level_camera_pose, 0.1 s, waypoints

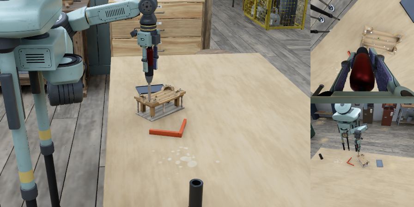R -27 516 1529, 0 100 -1, 57 0 82, 35. Base. Camera 760, 0 41 91, 100 0 0
R493629632500600499557500582035 B500500500

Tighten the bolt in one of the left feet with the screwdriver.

R493629632500600499557501582000 B500501500
